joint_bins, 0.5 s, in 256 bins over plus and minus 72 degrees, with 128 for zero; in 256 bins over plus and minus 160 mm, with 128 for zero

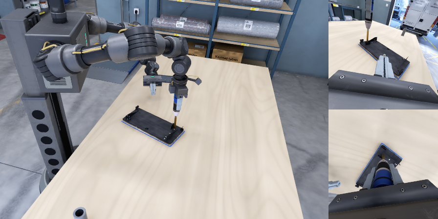R joints 114 20 -124 89 -65 23 -33, 583 -213 934, 0 0 -100, 17 -99 0, 35. L joints 74 37 -113 103 7 20 -116, 481 10 864, 0 -97 -23, -100 0 0, 2. Torso joints 673. Base. Camera 402 -1124 1575, 11 80 -59, 99 -9 6

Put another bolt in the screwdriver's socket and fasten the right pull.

134 126 134 130 121 133 143 59 128 128 128 128 128 128 128 0 128 128 128 128
